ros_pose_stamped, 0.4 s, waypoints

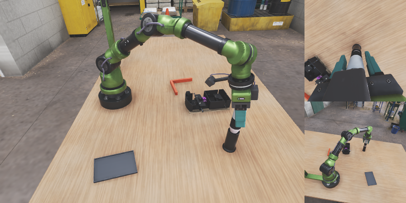R 504 -318 155, 19 -4 -98, -27 -96 -1, 54. Camera 260 -793 579, -7 80 -60, 100 5 -5
pose: {position: {x: 0.5037, y: -0.3182, z: 0.1554}, orientation: {x: 0.986, y: -0.137, z: 0.096, w: 0.008}}
gripper: {position: 0.0541}

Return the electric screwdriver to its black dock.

pose: {position: {x: 0.5034, y: -0.3188, z: 0.1926}, orientation: {x: 0.986, y: -0.138, z: 0.096, w: 0.008}}
